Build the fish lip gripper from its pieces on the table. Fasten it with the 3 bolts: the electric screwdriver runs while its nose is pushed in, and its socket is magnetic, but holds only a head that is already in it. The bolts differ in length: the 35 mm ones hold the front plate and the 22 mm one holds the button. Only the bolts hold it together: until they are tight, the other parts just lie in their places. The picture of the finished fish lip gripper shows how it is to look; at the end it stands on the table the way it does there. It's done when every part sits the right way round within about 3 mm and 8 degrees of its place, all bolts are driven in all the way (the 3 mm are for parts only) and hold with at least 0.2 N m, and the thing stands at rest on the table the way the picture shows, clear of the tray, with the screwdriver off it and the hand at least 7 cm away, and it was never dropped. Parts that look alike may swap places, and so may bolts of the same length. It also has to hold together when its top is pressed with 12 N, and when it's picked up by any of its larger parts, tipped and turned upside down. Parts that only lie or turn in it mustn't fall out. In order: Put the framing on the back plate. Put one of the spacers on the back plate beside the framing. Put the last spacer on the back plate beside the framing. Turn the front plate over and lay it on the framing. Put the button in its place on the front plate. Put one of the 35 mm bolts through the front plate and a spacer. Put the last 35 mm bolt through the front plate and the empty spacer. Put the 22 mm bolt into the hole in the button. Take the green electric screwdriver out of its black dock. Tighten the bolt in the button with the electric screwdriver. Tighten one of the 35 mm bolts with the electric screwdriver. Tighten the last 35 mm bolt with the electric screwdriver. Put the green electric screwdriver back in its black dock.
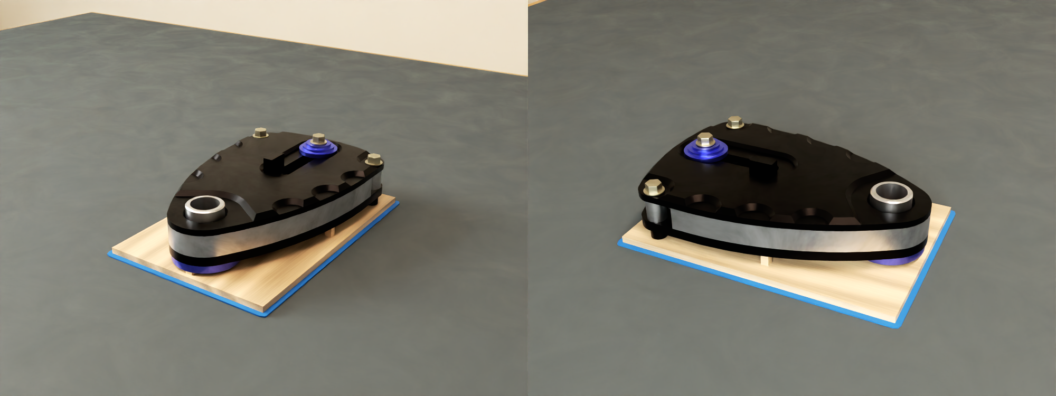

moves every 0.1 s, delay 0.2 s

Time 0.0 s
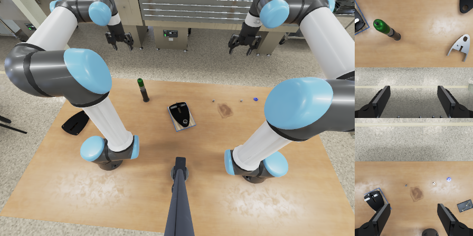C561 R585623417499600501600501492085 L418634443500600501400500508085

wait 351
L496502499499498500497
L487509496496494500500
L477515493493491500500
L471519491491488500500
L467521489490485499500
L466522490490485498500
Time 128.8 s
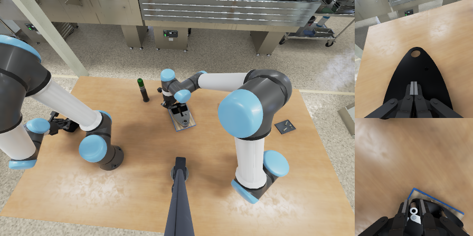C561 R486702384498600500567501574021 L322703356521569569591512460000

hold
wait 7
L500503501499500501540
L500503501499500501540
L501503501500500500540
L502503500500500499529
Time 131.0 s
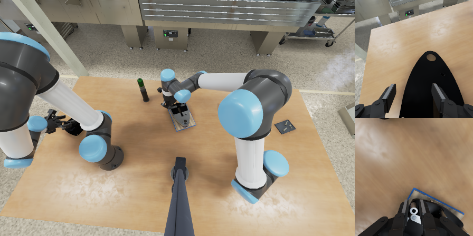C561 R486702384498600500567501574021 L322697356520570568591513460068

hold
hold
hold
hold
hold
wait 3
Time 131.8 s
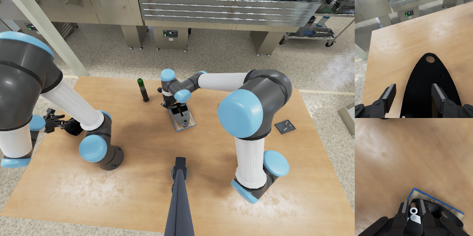C561 R486702384498600500567501574021 L322696356521570569591513460068

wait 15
L503506500500503500500
L507513500500507500500
L506515500500506500500
L503513501500504500500
L502511501
L500509500
L500506500
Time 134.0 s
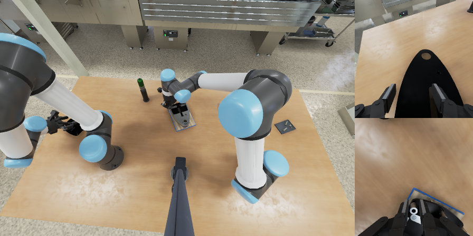C561 R486702384498600500567501574021 L325701356526570567587513452068

hold
hold
L500500500500500500460
L500500500500500500460
L500500500500500501460
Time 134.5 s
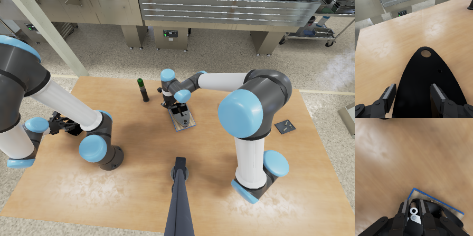C561 R486702384498600500567501574021 L325704356527570567587513452067

L501501501500500500490
L500501501500500500490
L500501500500500500490
hold
hold
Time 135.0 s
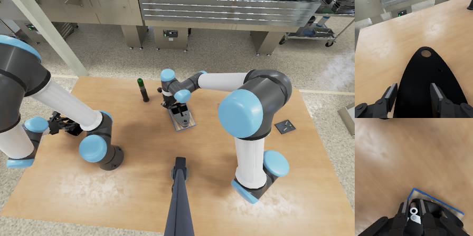C561 R486702384498600500567501574021 L324704356527570566587512452063

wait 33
R500497501 L501498500
R500490501 L501487501
R500483500 L502474501
R501478498500501501500 L505463500499500500500
R502475497501502502511 L511458500497500499500
R503474496501503504500 L521459502494501498500
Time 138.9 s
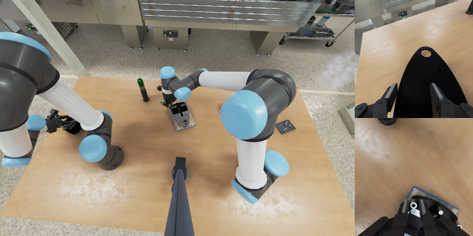C562 R487697382498600500568501573021 L326696356527570566586513451063

R504474495502505505500 L530462504491502498500
R505479494502506507500 L536468506489502497500
R506484492503508508500 L540470508488501496500
R507489492504508509500 L542472507488501496500
R507490493504508509500 L543471505487502497500
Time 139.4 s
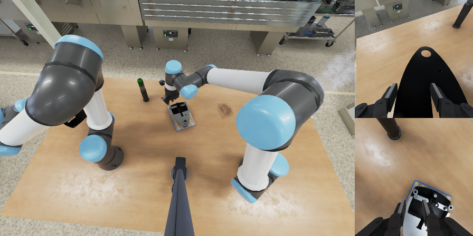C561 R488684381488599504574506568032 L340677358528579555587503450063

R507491493504508509500 L544471505487502496500
R507492493504509508500 L544471506488502496500
R507493493505509508500 L543472507488502496500
R506493493505508508500 L542471507488501495500
R506493493505508508500 L542471506488501495500
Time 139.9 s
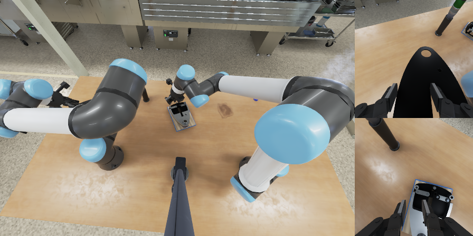C562 R493678375474595516583514555032 L365661361533588534585488449063

R507493493506508508500 L543471506487502495500
R508492492506508508500 L543472507487502496500
R508491492506508507500 L544474507488501495500
R507492493506508507500 L546476507488501494500
R507493493507508507500 L547479507487501494500
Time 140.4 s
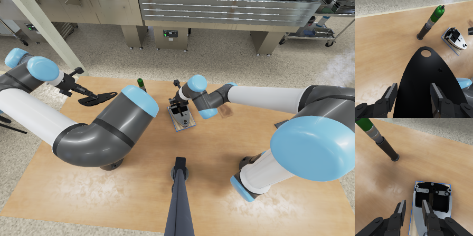C561 R496674373463588530587521544032 L388646365539591512583471453063

R507493493507508507500 L548482507486502494500
R507492492507509506500 L549486507486502494500
R507493493507509506500 L549491508486501494500
R508493494508508506500 L550494508486501493500
R508493493508508506500 L550498508486501492500
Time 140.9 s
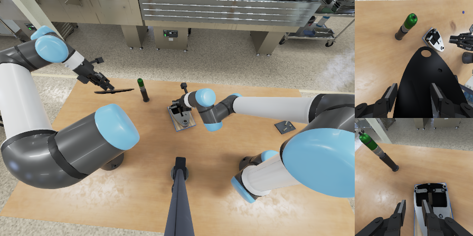C561 R500669368459578548590528533032 L414637369547588489579453461063

R507492492508508505500 L549502508486501493500
R507492493508509505500 L550506508486501493500
R507493493508509505500 L551510508486501492500
R508493493508508504500 L550513508486500492500
R508491493509508504500 L550515508486500493500
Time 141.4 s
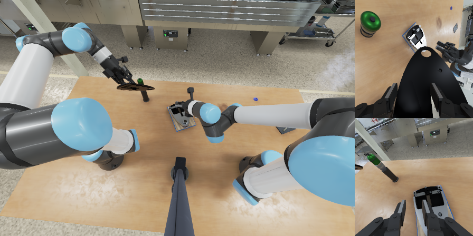C562 R505665363461564565592534522032 L442638372555576465572436473063

R508491494509509504500 L548517507487500493500
R508492494509509504500 L547518506488500492500
R508493493509508504500 L549518506488500492500
R508493493509508503500 L550517506487500493500
R507493494509509502500 L549518506487500492500
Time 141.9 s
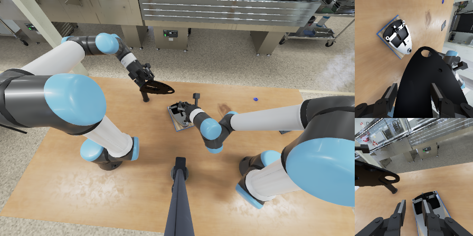C562 R510660359467550581591538513032 L469648376562559448563423489063

R506493495510509502500 L548519507487500492500
R507493497510509502500 L547520507487500492500
R507494500510509502500 L545518506488500492500
R507494503510509502500 L543517506488500492500
R506496507509508502500 L539516506489500493500
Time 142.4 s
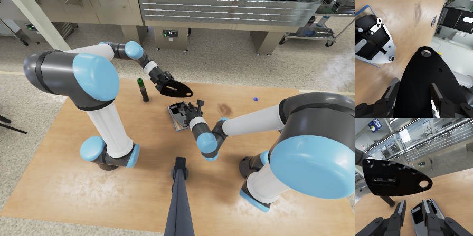C561 R514656358478533592591541506032 L495658380567536435553416508063

R504499513507506501500 L530513506491500495500
R502501517505504500500 L520508505494499496500
R501502517504503500500 L510504503
R500502515
R499503513 L500500500500500500500
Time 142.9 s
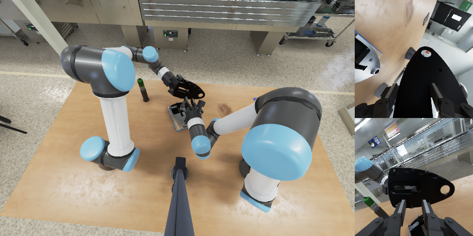C561 R516654363488521597590543502032 L511664383570520431545413521063

R499503511
hold
hold
hold
hold
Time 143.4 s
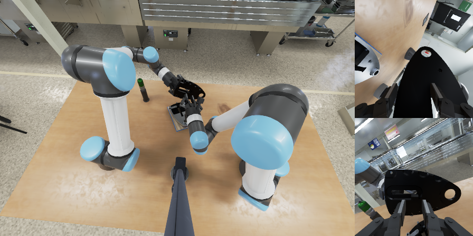C561 R516655369489519598590543501032 L511665383570520431545413521063

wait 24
R500501503
R499503510501501500500
R499504513
R500504512
R500503510
R499502509
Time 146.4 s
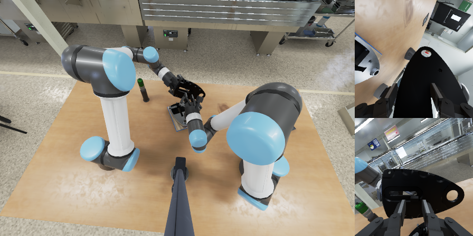C562 R517657370491519598590543500032 L512665381569520430546413520063

R499501507
hold
hold
R500500500
R500500500500500501468
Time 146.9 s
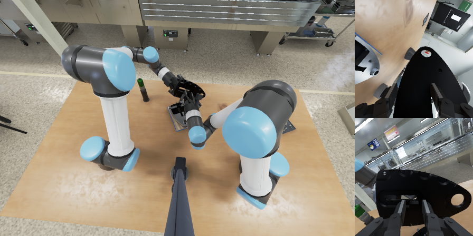C562 R517658374491519598590543500032 L512665381569520430545413520063

hold
hold
hold
hold
hold
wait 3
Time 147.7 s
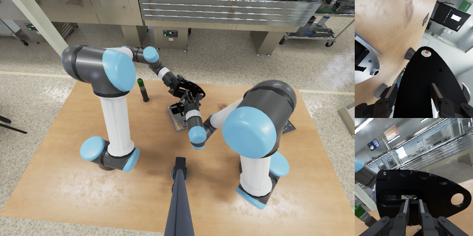C562 R517658374491518598590544500017 L512665381569520430546413520063

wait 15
L500500500500500500514
L500500500500500500504
hold
hold
hold
hold
L500500503
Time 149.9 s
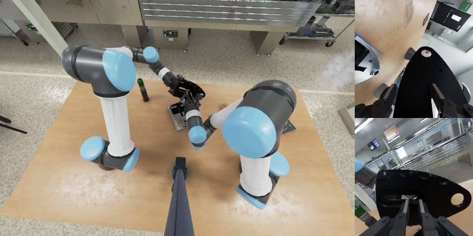C562 R517658374491519598590544500017 L512665381569520430546413520066

L499501509
L498502517
R500499499501500500500 L497504525
R500500500499501500500 L496503529
R498504501493505500500 L490493530502501502500
R496506500488508499500 L484481527505502505493
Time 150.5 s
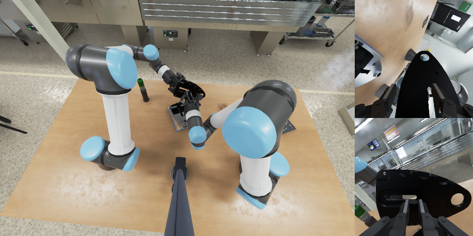C561 R516658376490519598590544501017 L510666390570520431546413521067

R496507499485509499500 L481468516508503508500
R497508498484509500500 L479461505510503509500
R497508498484509501500 L478457501511503509500
R496507498484509502500 L477459501510503509500
R495507498483509502500 L476457500510504509500
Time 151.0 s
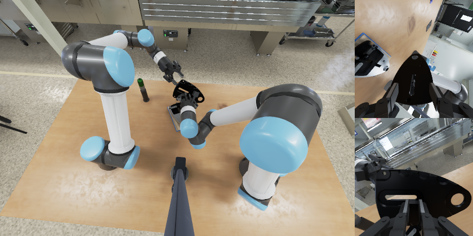C561 R514662377504539592589541479017 L502653401564535432555417509060

R496507498483509502500 L476458500510504510500
R496507498484510503500 L476458501511504510500
R496508498485510504500 L475461502512504509500
R496508497484509505500 L471466502513503510500
R496507497484509505500 L470475502513502511500
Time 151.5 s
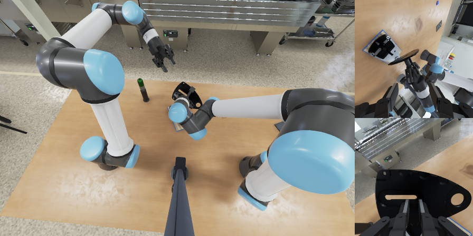C561 R512667376518565574580534451017 L488630402552559438569428490060

R496506498485510506500 L470485501514502511500
R496507499485510506500 L470496501514501512500
R495508499486509507500 L470506501514500512500
R495508499486509508500 L469516501514499512500
R494508499486510508500 L469524501515499512500
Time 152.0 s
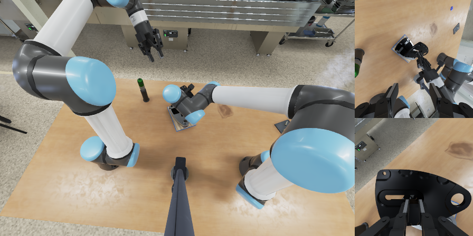C561 R510672375521585547566523428017 L472618403536582455581449472060

R494507499486510508500 L469529502515498512500
R495507500487509509500 L470532502515497512500
R495508500488509510500 L470535502515497512500
R495512500488510510500 L470537501514498512500
R495516500489509509500 L473537501513498512500
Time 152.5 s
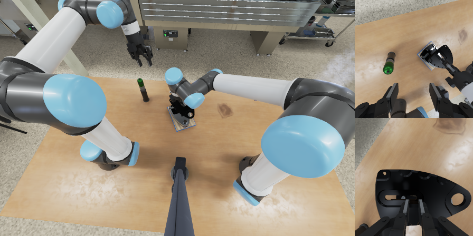C562 R507676373513597519547511413017 L456631403518596479590475464060

R496521499491506508500 L480534501511498510500
R498524499495504505500 L487530501508499506500
R500522500498502502500 L494525500504500503500
R500516500 L499519500502500502500
R500507501500500501500 L500510500
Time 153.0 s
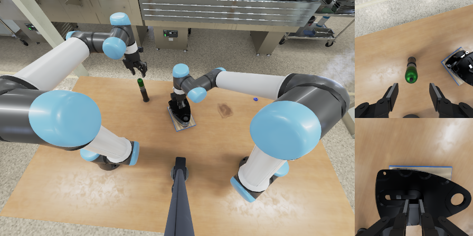C562 R505687372500600501533501406017 L443649404502600499594498465060

R500501500
R500499500 L500500499
hold
hold
hold
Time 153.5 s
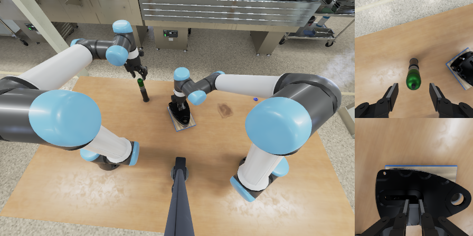C562 R505691372499600500533500406017 L442654404500600501594500465060

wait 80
R500500500
R500501500501501499500
R500503500
R500504500
R500504500
R500502500
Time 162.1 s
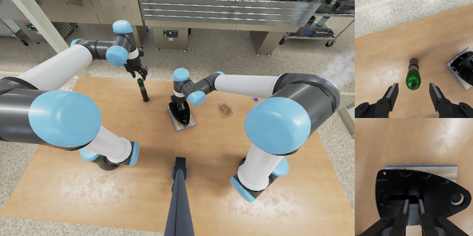C561 R504692374500600501533501406017 L442654405500600501594500466060

R500501500
R500500501
R500500501
R500500500
hold
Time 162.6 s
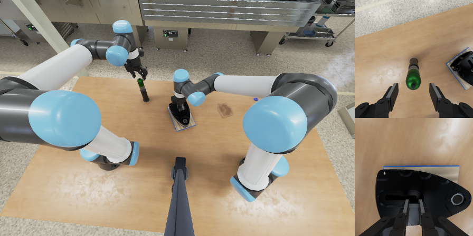C562 R505694372500600500532500405017 L443654404500600501594500465060

R500500499
hold
R499500500
R498500500
R499501500
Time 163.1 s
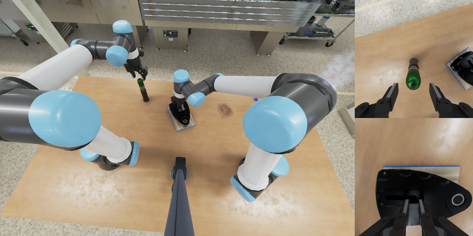C562 R505694372500600501532501405017 L443654404500600501594500465060

R500501500
R501501500
R501501500
R500501500
hold
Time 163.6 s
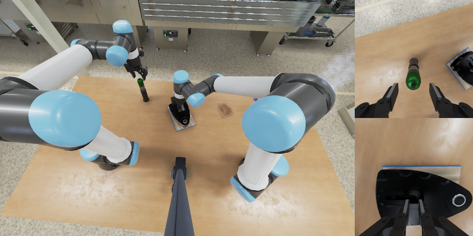C562 R505695372500600501532501405017 L443654404500600501594500465060

R499499499
R499499499
hold
R500500500
R501500500
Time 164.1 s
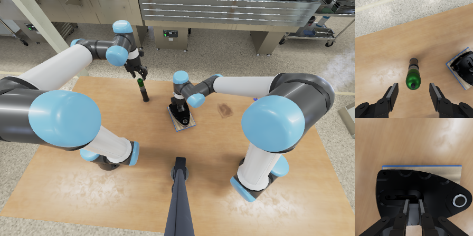C562 R505696372500600501532501405017 L443654404500600501594500465060

R501500500
hold
R500501499
R499501499
R499502499
R500503499
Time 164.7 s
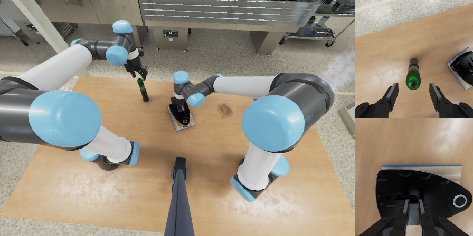C561 R504696374500600501533501406017 L442654405500600501594500466060

R500503500
hold
hold
hold
hold
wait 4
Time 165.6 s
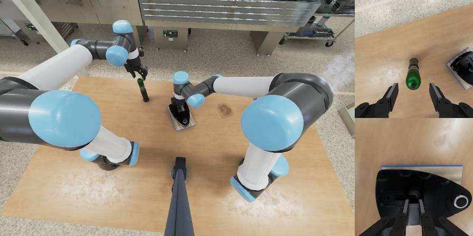C561 R504696374500600501533501406017 L442654405500600501594500466060

hold
hold
hold
hold
hold
hold
hold
hold
hold
hold
hold
R500501500500500500514
R500501500500500500509
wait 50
R500499500
R500491500
R501480500
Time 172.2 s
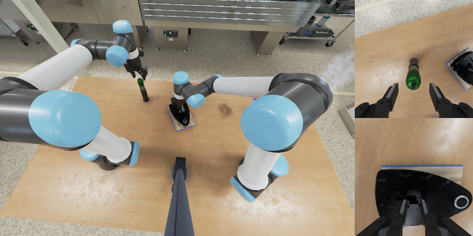C561 R504697374500600501533501406026 L442654405500600501594500466060

R510472502500499500500
R523471505500497500514
R535480507500496500500
R544492509499495499500
R547500510499494499500
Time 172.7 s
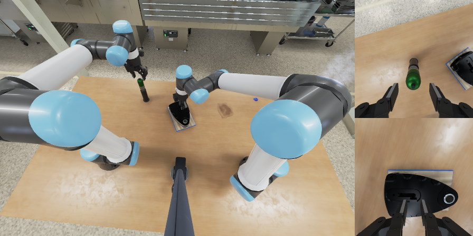C561 R509686375499600501535501406027 L442654405500600501594500466060

R548502511500494500500
R549503511500494500500
R549503510500494499500
R549502509500494499500
R549501509500494499500
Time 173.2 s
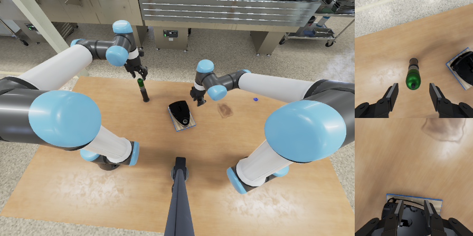C561 R535684381498600501545501411040 L442654405500600501594500466060

R549501511500494499500
R549501512500494499500
R549502512500494499500
R548502511500494499500
R548502511500494499500
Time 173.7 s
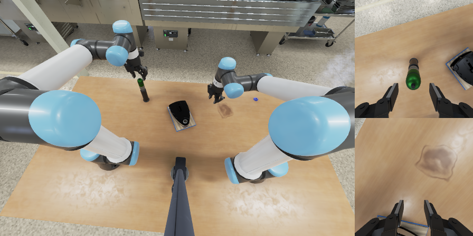C562 R563685384498600501555502416040 L443654404500600501594500465060

R548502511500495499500
R548502511500495499500
R548502511500494499500
R548502511499494499500
R549502511499494499500
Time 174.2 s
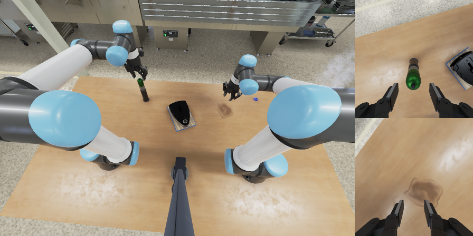C561 R588686392498600501564502423040 L442654405500600501594500466060

R550501511500494499500
R549500511500494499500
R548501511500494499500
R548501511500494499500
R548502511500494499500
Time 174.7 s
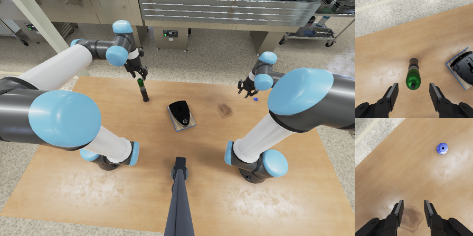C561 R615687398498600500573501431040 L442654405500600501594500466060

R547502510500495499500
R545506509500495499500
R540511508500495499500
R528518506500496499500
R516523504
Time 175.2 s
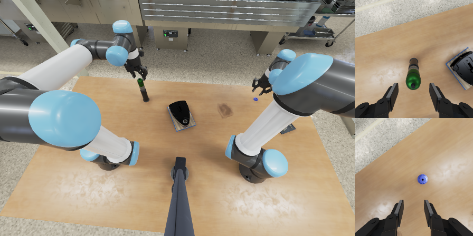C561 R642688404499600500580501440040 L442654405500600501594500466060

R507523502
R502519500501500500500
R500511500
R499505500
hold
